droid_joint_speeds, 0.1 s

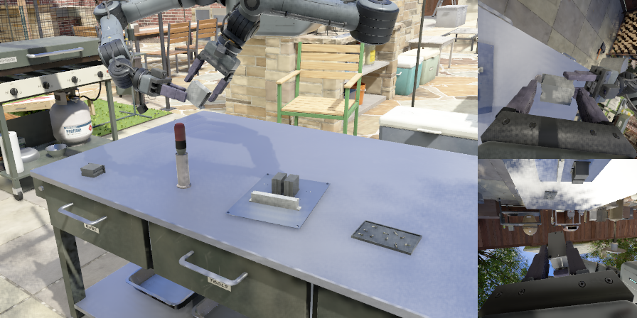R joints 65 57 -89 104 -23 41 40, 434 -81 320, -12 96 -27, -98 -16 -14, 34. L joints 71 32 -74 120 -66 -19 -7, 425 -33 344, 21 -55 -81, 4 -82 57, 77. Torso joints 523. Base. Camera 1455 645 601, -82 -45 -36, -47 88 -3

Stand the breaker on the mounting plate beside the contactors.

[0.00, 0.01, 0.00, 0.00, 0.00, 0.00, 0.00, 0.79, 0.00, -0.01, 0.00, -0.02, 0.01, 0.01, -0.01, 0.18, -0.001, 0.000, 0.000, 0.00]
